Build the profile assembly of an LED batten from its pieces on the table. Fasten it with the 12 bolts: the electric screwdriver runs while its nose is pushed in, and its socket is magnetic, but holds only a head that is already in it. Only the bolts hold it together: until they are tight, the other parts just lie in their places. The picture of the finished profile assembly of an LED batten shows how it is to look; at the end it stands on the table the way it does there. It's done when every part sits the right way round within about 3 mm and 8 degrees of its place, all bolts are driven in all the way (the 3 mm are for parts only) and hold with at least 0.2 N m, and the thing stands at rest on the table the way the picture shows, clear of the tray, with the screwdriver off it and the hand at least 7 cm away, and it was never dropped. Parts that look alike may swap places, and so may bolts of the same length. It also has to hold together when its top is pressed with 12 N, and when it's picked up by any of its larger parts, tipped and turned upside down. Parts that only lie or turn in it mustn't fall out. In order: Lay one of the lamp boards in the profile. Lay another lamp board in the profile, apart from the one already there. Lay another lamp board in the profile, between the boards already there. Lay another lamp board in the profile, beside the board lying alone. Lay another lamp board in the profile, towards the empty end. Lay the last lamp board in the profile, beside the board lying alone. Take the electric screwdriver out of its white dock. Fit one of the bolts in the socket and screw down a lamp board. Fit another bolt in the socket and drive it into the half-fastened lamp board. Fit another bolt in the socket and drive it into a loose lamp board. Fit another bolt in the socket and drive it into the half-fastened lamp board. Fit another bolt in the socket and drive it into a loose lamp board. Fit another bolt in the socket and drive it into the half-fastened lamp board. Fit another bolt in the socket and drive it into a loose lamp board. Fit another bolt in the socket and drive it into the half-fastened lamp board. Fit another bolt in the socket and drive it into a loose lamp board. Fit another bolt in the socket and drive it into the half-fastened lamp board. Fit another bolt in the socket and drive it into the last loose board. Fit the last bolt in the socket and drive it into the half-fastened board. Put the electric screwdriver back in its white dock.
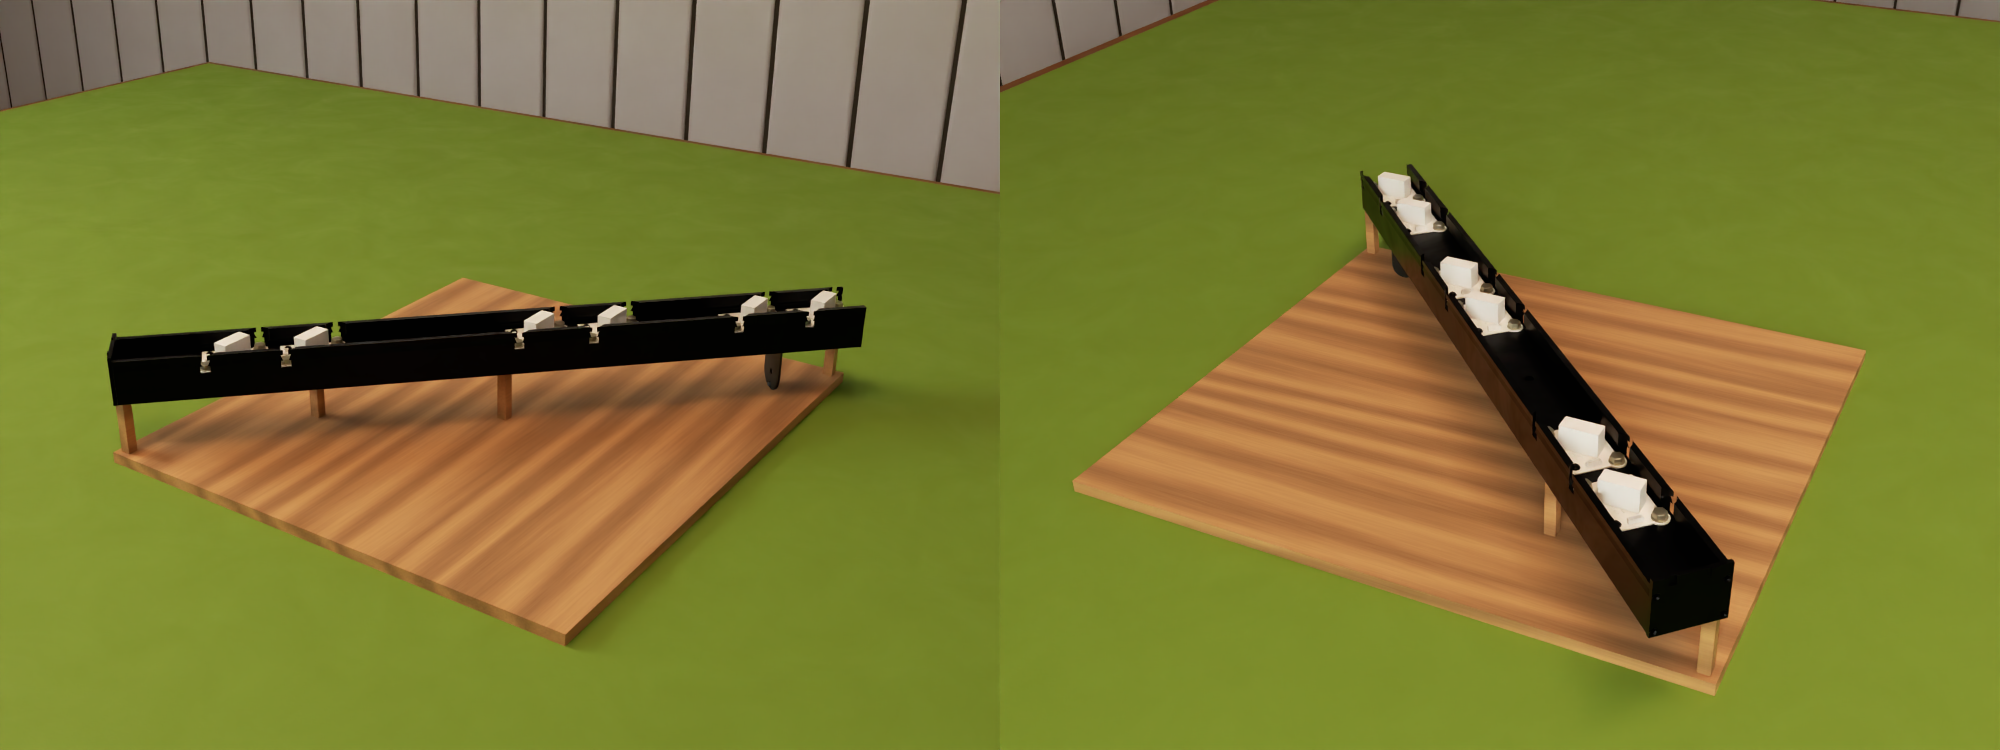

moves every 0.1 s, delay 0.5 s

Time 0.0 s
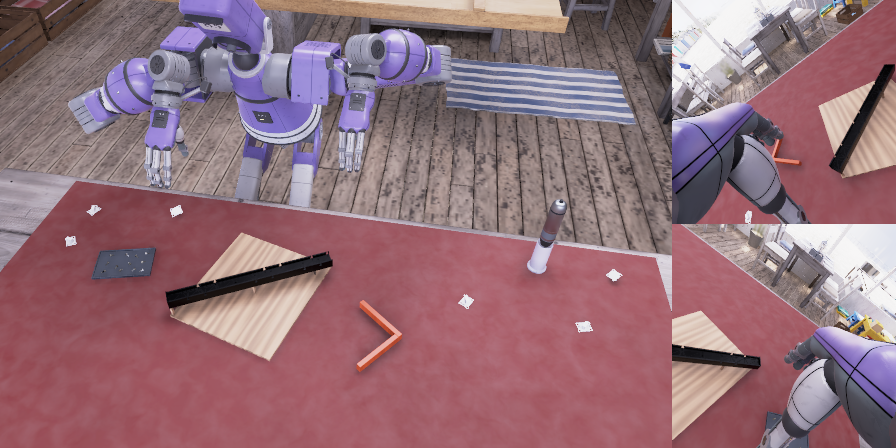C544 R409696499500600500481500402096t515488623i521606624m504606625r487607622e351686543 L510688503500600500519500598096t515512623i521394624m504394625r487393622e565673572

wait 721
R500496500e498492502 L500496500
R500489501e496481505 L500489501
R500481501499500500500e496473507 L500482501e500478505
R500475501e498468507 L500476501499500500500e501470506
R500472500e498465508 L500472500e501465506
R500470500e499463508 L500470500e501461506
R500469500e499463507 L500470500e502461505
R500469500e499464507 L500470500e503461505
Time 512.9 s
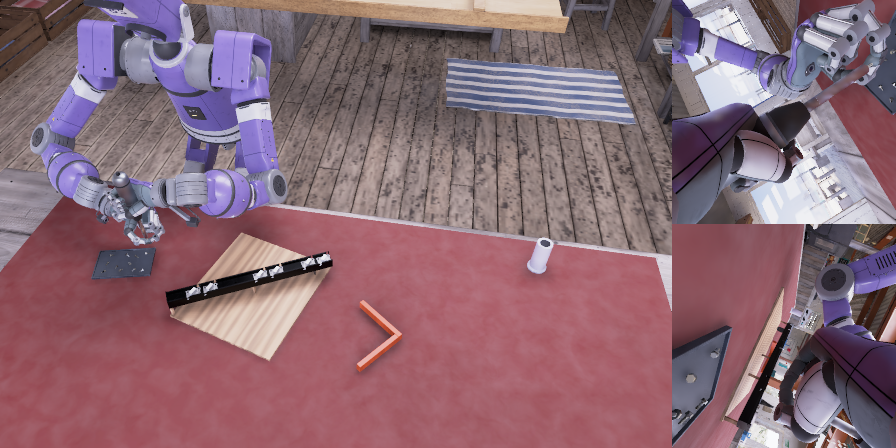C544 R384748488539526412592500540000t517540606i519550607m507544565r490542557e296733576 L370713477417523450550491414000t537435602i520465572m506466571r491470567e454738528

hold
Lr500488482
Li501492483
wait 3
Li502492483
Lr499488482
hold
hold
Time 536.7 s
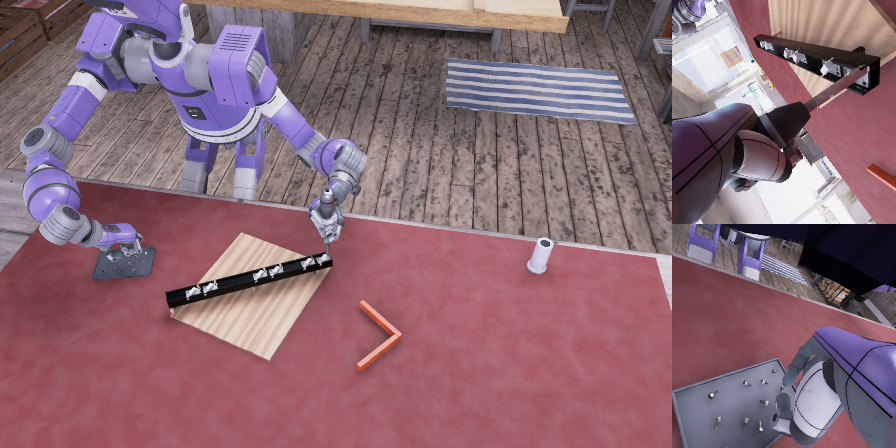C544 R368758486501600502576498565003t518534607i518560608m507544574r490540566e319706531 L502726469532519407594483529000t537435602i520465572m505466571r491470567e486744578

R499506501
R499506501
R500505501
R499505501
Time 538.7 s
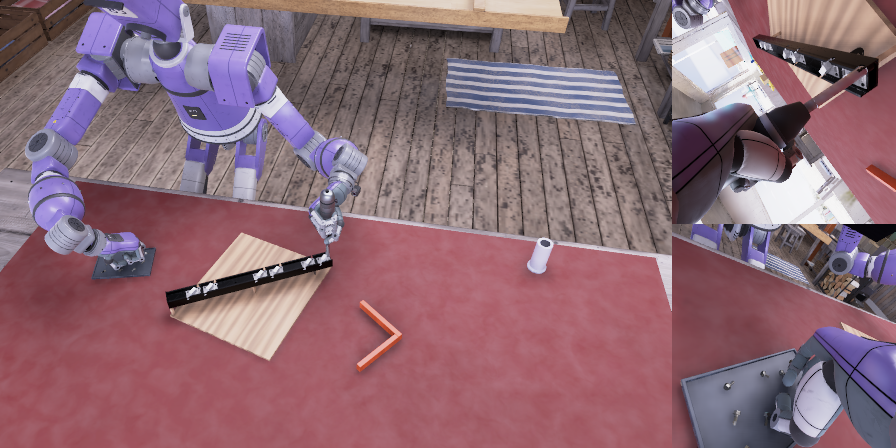C544 R366768488501600502576498565003t518534607i518560608m507544574r490540566e319711533 L502726469532519407594483529000t537435602i520465572m506466571r491470567e485744579

R500500500
Ri499500500
Lm500492484
hold
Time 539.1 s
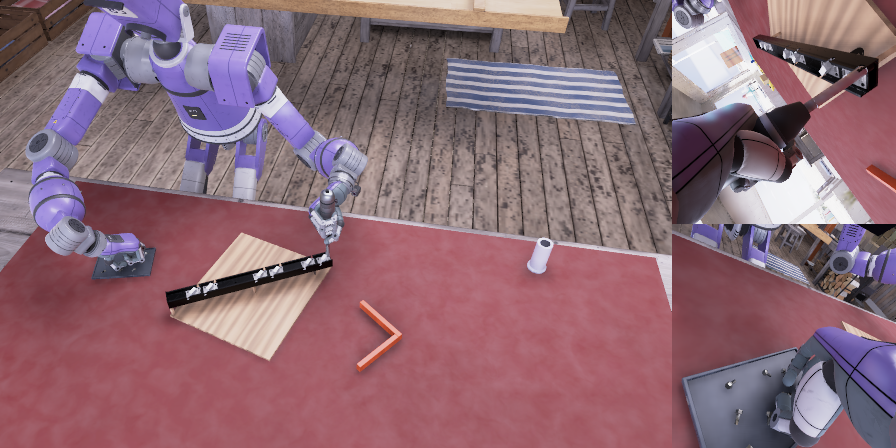C544 R366769488501600502576498565003t518534607i518560608m507544574r490540566e320711533 L502726469532519407594483529000t537435602i520465572m506466571r491470567e485744579

hold
hold
Lr499488483
Rt500504500i501496500
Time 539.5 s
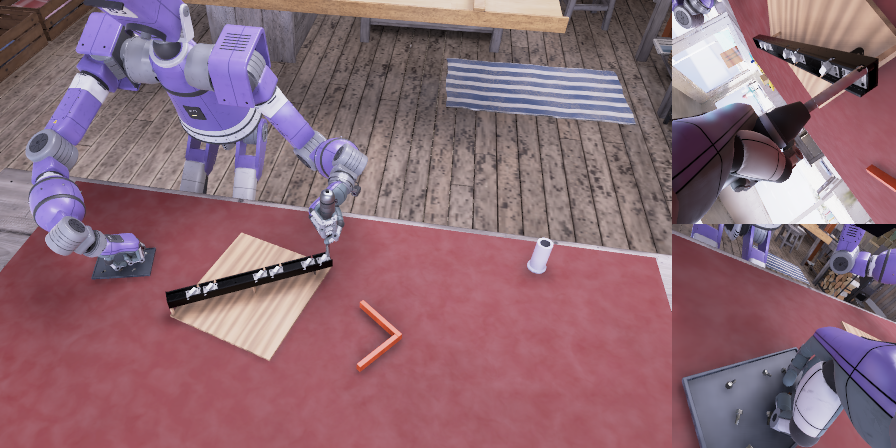C544 R366769488501600502576498565003t518534606i518560608m507544574r490540566e320711533 L502726469532519407594483529000t537435602i520465572m506466571r491470567e485744579

Rt500505500i501495500
hold
Ri500495500
Ri500495500
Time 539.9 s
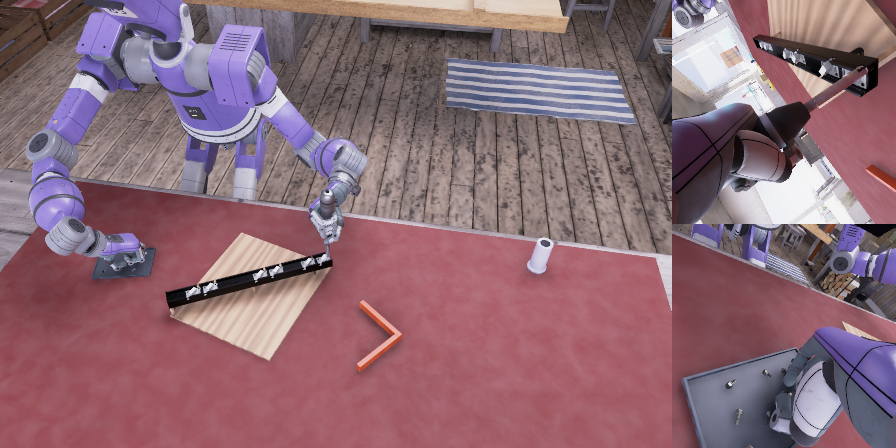C544 R366769488501600502576498565003t518534606i518560608m507544574r490540566e320711533 L502726469532519407594483529000t537435602i520465572m505466571r491470567e485744579

R500497500t500501500
R500499500t500503500
R500499499t500504500
R501497499t500501499i500498499
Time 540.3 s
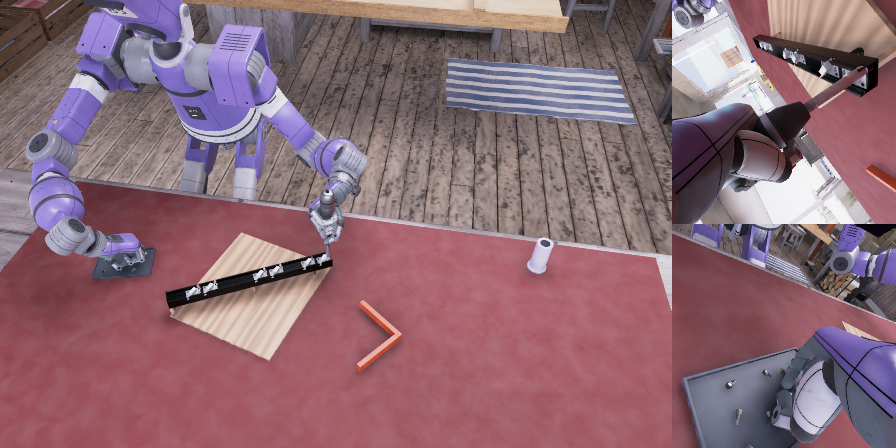C544 R366769488501600502576498565000t518538607i519556608m507544574r490540566e320711533 L502726469532519407594483529000t537435602i520465572m505466571r491470567e485744579

R501493500t500503497i501495497m500500497r500500498
R501491500r500500497
R502488497i501495497m500500497
R503485495m500500497r500500497
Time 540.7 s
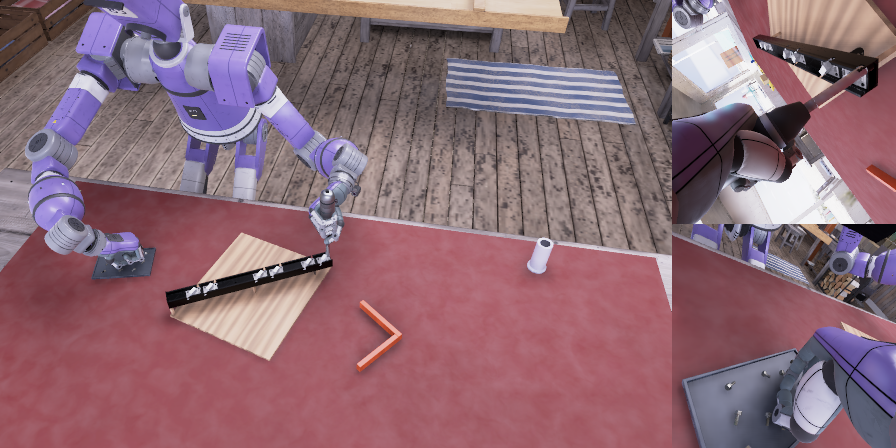C544 R366768488501600502576498565000t518539607i519552608m507544574r490540566e319711533 L502726469532519407594483529000t537435602i520465572m505466571r491470567e485744579

R503484496m500500497r500500497 Lm500492485
R502486498m500500497
R501492498m500500497r500500497
Rm500500497r500501498
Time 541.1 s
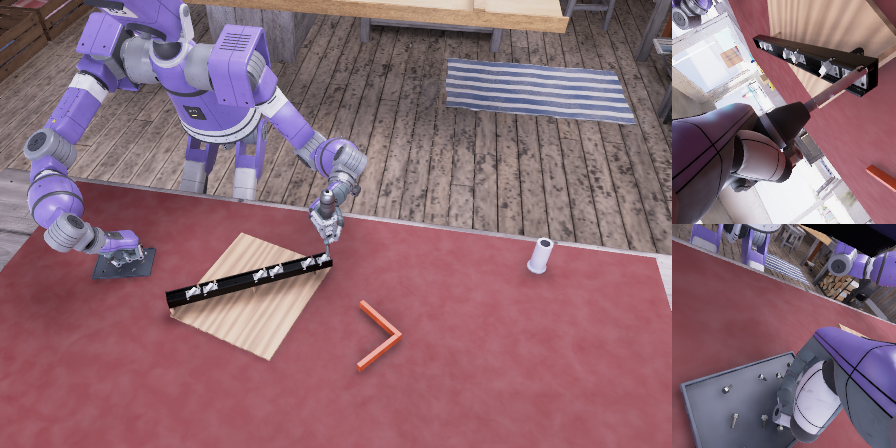C544 R366766488501600502576498565000t518539606i519552608m507544572r490540564e319710533 L502726469532519407594483529000t537435602i520465572m505466571r491470567e485744579

R501500500m500500497r500501498
Rr500501499
Rr500501499
hold
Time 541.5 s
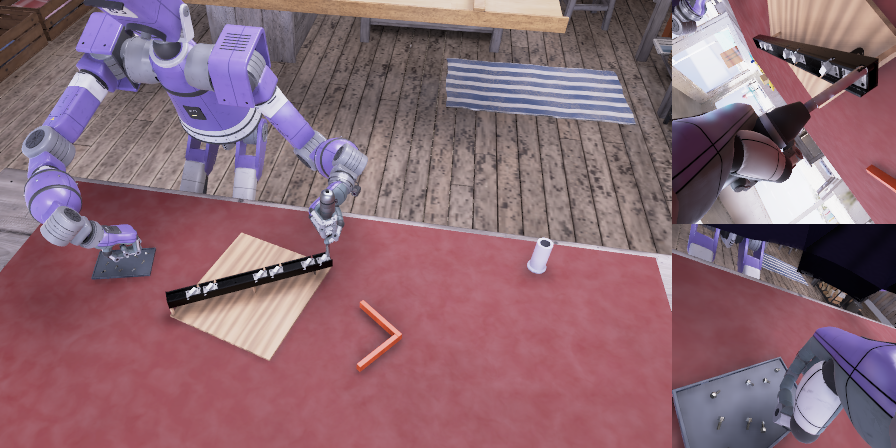C544 R367759487501600502576498565000t518539606i519552608m507544569r490540560e319707532 L502726469532519407594484529000t537435602i520465572m505466571r491470567e485744579

Lr498488483
hold
hold
Li503492482
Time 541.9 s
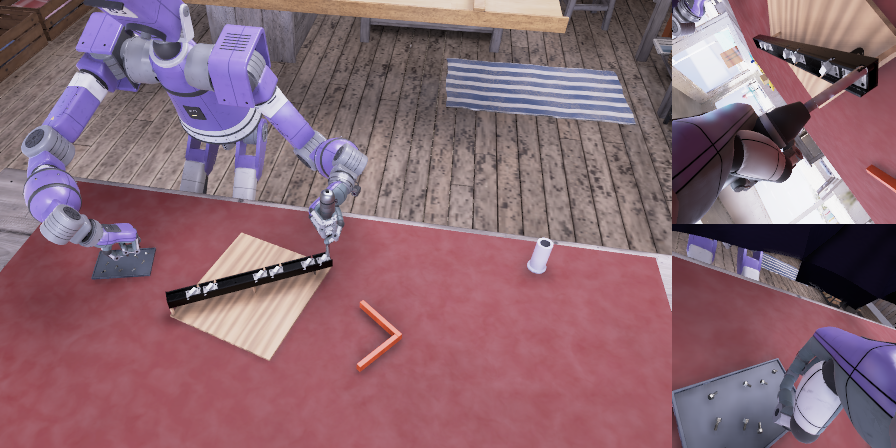C544 R368758487501600502576498565000t518539606i519552608m507544565r490542558e319707532 L502726469532519407594484529000t537435602i520465572m505466571r491470567e485744579

L500503500r499488483
R500497500497501497500 L500500501
R500493501493502494500 L501498500500500501500
R500488502487504490500 L506500497503500505500
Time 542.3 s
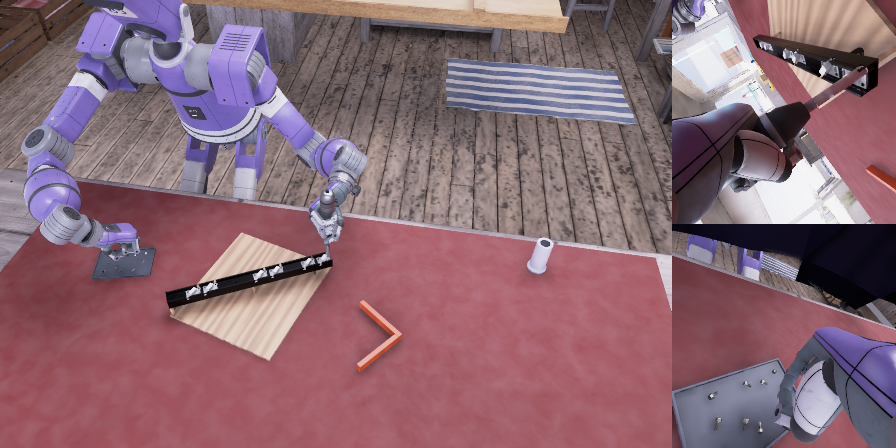C544 R368758487501600502576498565000t518539606i519552608m507544565r490542557e319707532 L502726469532519407594484529000t537435602i520465572m505466571r491470567e485744579

R501485503482505486500 L511504493506500510500m501492485
R502485504480506484500e462510531 L512505491508500512500
R503487504479506484500 L512506490509500512500r499488483
R505489503479506485500 L512507491509500511500
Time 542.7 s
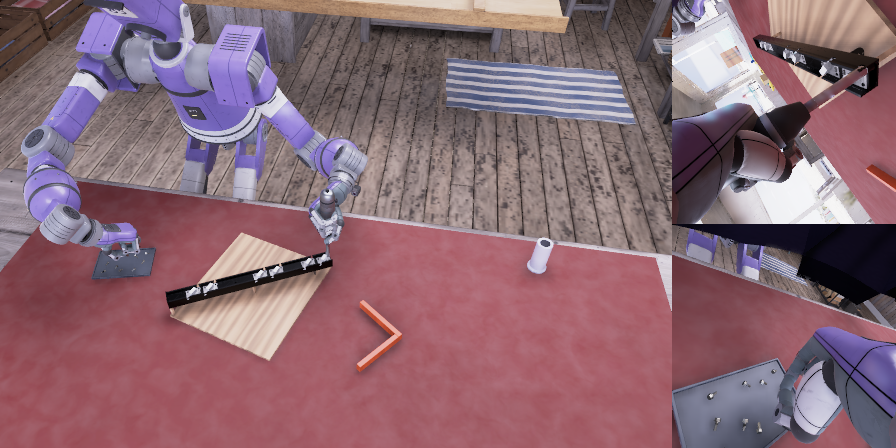C544 R368758487503600500576498565000t518539606i519552608m507544565r490542557e318707532 L502726469532519407594484529000t537435602i520465572m505466571r491470567e485744579

R508492503478506485500 L512507492509499511500
R510496503478506486500 L511508492509499511500i502492482
R513499503477506486500 L510507493508500511500
R515502503476506486500 L507502496505500506500
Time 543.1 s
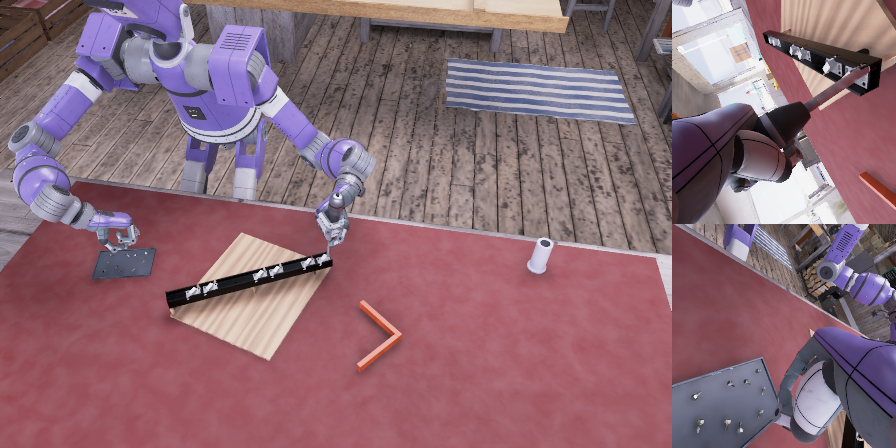C544 R369752487520595474580499559000t518539606i519552608m507544565r490542557e303711543 L505728467528530409596493528000t537435602i520465572m506466571r491470567e489741575

R516505503477506487500 L502495498501500501500
R516507504477506488500 L498486501497500496500r500488483
R516507503479505490500t501504499 L497477502495500492500
R512505502484504493500 L498474503497502494500
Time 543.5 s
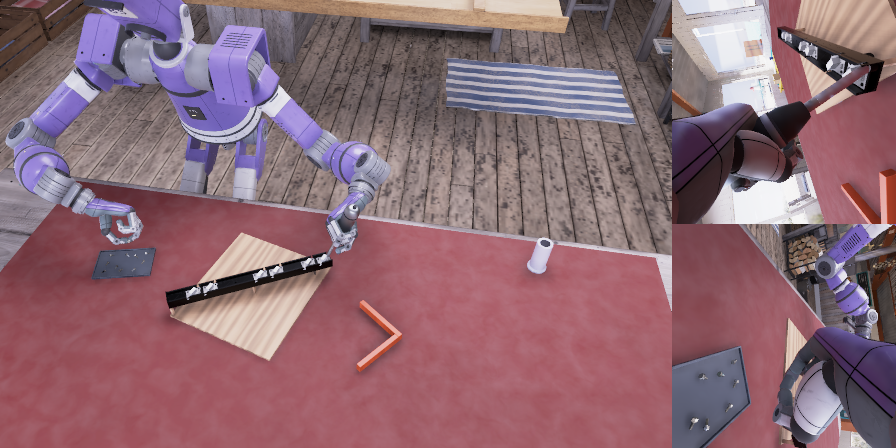C544 R373747487535575443586500552000t517539606i519552608m507544565r490542557e294718557 L510732463522547414596506528000t537435602i520465572m506466571r491470567e494737569

R507503502490503496500 L496473502499504497500m500492484
L485469502498507498500
L473468502498509497500r499488483
L462479503498510497500
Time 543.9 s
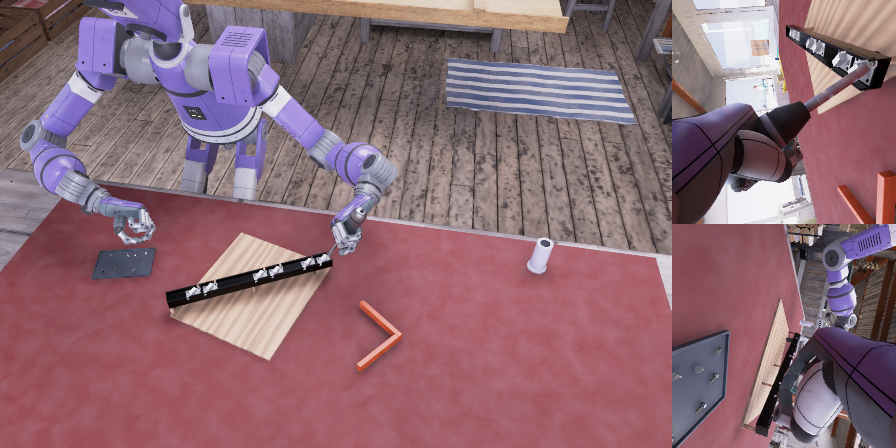C544 R380748487540543419590500544000t517539606i519551608m507544565r490542557e294729571 L511730462520548415596509528000t537435602i520465572m506466571r491470567e495735567

L455492503498509498500
L451497502498509498500
L451497501498509498500e491508496
L452497501498509498500
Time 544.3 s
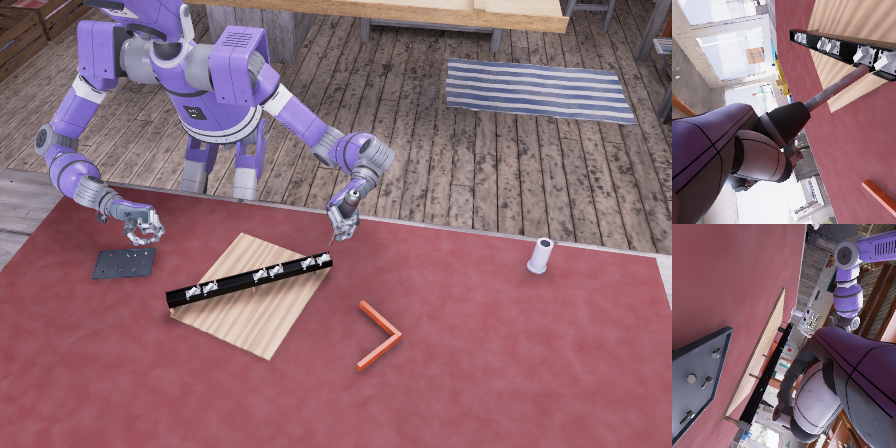C544 R384749488538526411592500540000t518539607i519551608m507544565r490542557e297735577 L508718463518543411598503522000t537435602i520465572m506466571r491470567e498732566

L452498501497509498500
L451499502497509499500
L452499503498509499500
R500500500 L452498503498509498500r498488483
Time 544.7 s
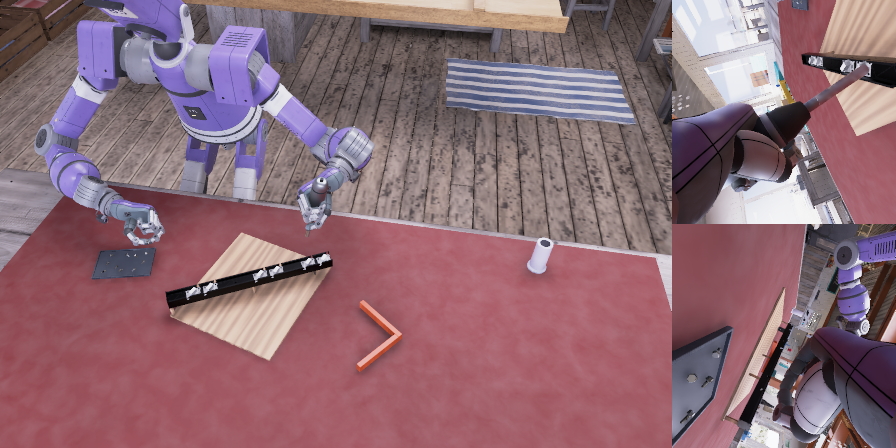C544 R383749488538526411592500540000t518539607i519551608m507544565r490542557e297735577 L489712464508539408600499508000t537435602i520465572m506466571r491470567e497733565

L453498502497508498500
L452499502497509499500e489505487
L451499502497509499500m500492485
L452499501498509499500
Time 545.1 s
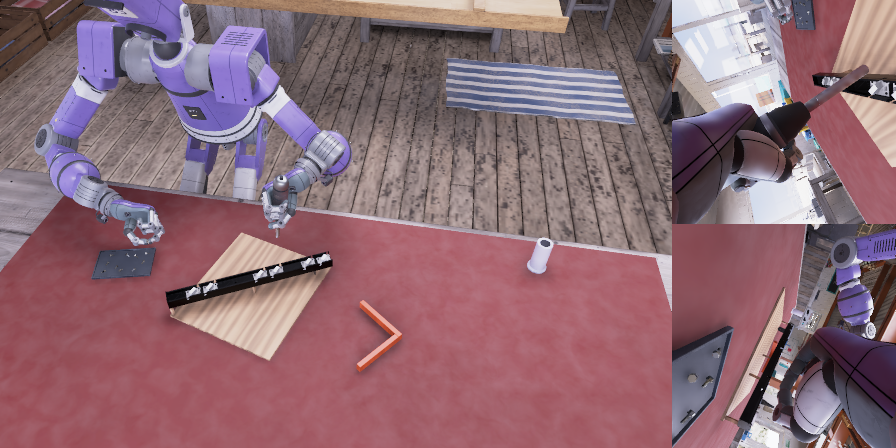C544 R383749488538526411592500540000t518539607i519551608m507544565r490542557e297735577 L467711464497534406600496495000t537435602i520465572m506466571r491470567e494736563

L453499501498509499500r499488483
Ri501495496 L454499501497509498500e485504481
L452499501497509499500
L452498501497509499500
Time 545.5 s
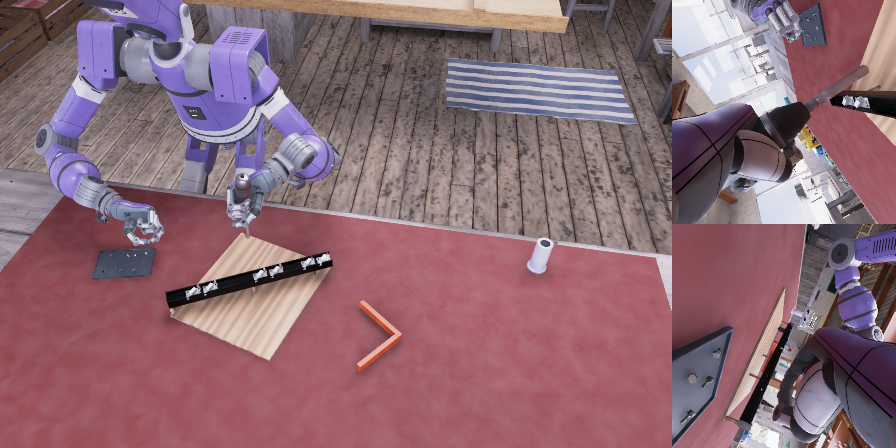C544 R384749488538526411592500540000t518539607i519551608m507544565r490542557e298735577 L445711465486530406598493483000t537435602i520465572m506466571r491470567e490737559

L451497501497509499500e477503478
L451497501497509499500
L453498501498509500500
L459503501500508502500
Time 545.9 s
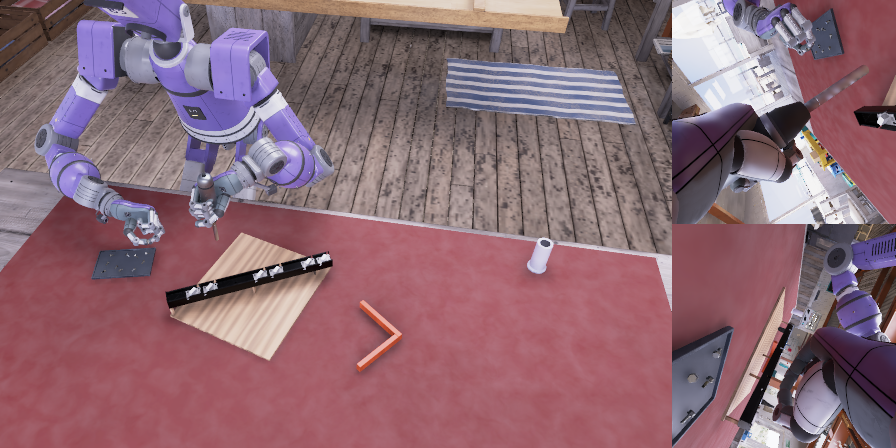C544 R384749488538526411592500540000t518539607i519551608m507544565r490542557e298735577 L423711465474525407595489471000t537435602i520465572m505466571r491470567e484739552

L468510500502507505500
L483519497506504508500e485512508
L496525496509502511500i501492483
L504527495510501512500
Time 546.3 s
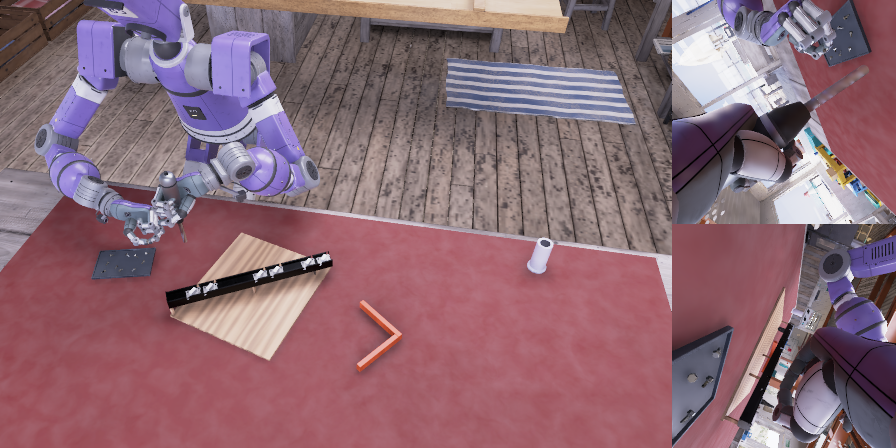C544 R383749488538526411592500540000t518539607i519551608m507544565r490542557e298735577 L401710466462521410590486459000t537435602i520465572m505466571r491470567e475740542

L507525495510500511500r500488483
L506520496508500508500
L504514497505500505500
Li502492483
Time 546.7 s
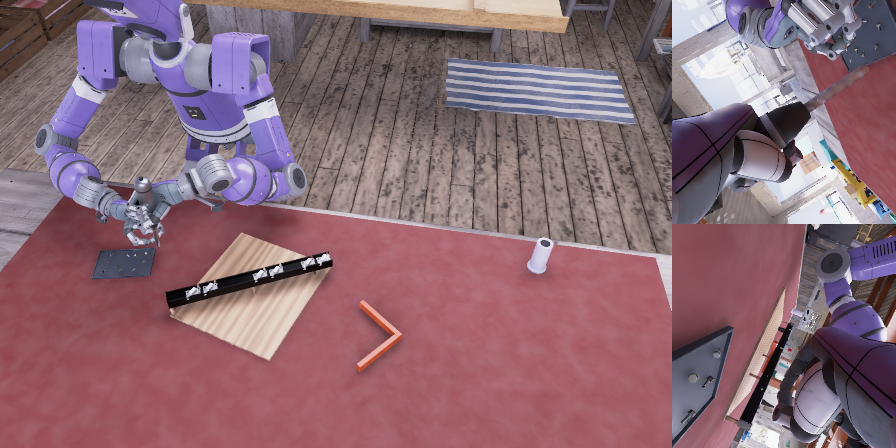C544 R383749488538526411592500540000t518539607i519551608m507544565r490542557e297735577 L387714466453520414587494451000t537435602i520465572m505466571r491470567e466743541

L500501500r499488483
hold
hold
hold
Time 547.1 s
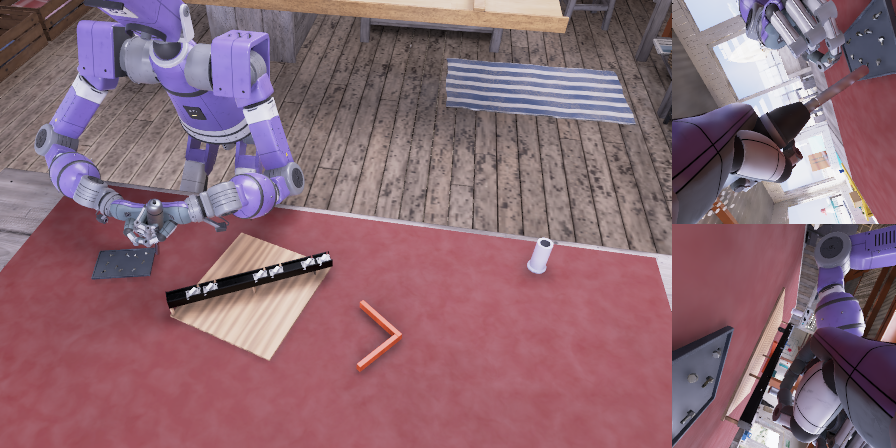C544 R383749488538526411592500540000t518539607i519551608m507544565r490542557e297735577 L389725464448523418585515450000t536435602i519465572m505466571r491470567e465747548

hold
hold
hold
L501500500501500500500
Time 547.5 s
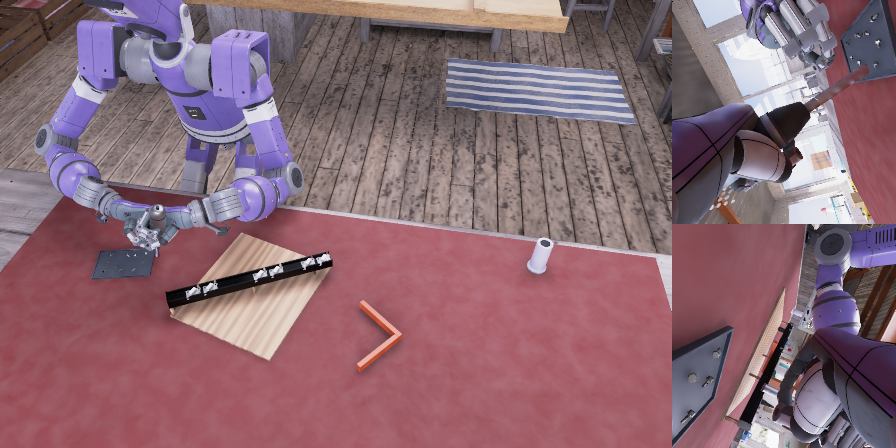C544 R383749488538526411592500540000t518539607i519551608m507544565r490542557e297735577 L389727463448523418585517451000t537435602i519465572m505466571r491470567e464748549

hold
hold
Li503492482
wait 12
Li502492483
hold
hold
hold
L498497502500501498500
L495494504499503497500
L492488506496507495500
L488482509494510492500r498488483
L486479512492512490500
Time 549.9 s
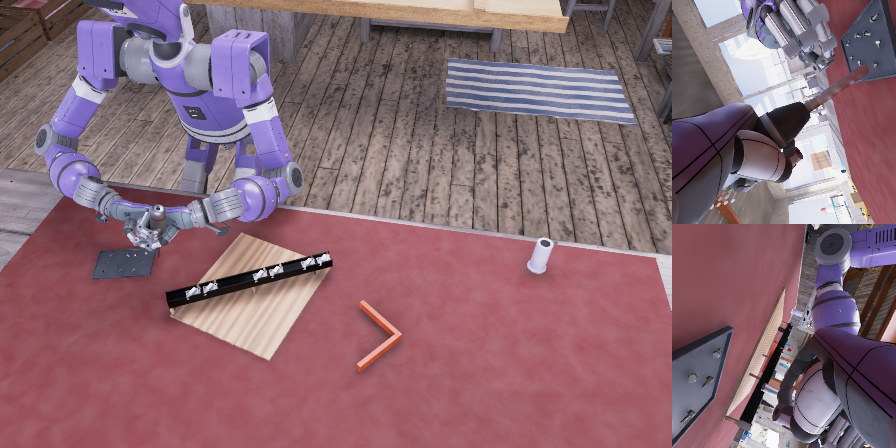C544 R383749488538526411592500540000t518539607i519551608m507544565r490542557e297735577 L389727463448523418585518451000t537435602i520465572m505466571r491470567e464748549

L485478512491513490500
L485480511491514491500r499488483
L484481512492516493500
L486486512496517497500
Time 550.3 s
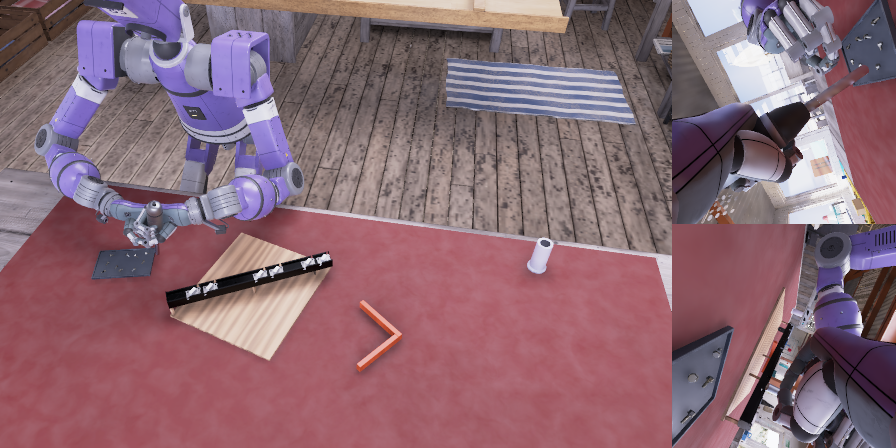C544 R383749488538526411592500540000t518539607i519551608m507544565r490542557e297735577 L387724465444522420583513446000t537435602i520465572m505466571r491470567e465746546

L488493512501517500500
L489501512504517502500
L490503512506517503500
L493503509506514503500
